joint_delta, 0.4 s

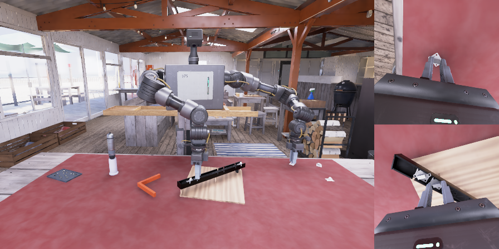R joints 87 2 -116 85 -63 -1 102, 498 -40 71, 0 0 -100, -95 32 0, 23. L joints -9 75 -13 102 -71 -19 2, 299 567 22, 1 0 -100, 99 -12 1, 17. Torso joints 770. Base. Camera 1359 -188 527, -96 11 -24, 11 99 0

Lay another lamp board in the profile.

R501501501502499501501500 L492527514537488516538499 B500500500
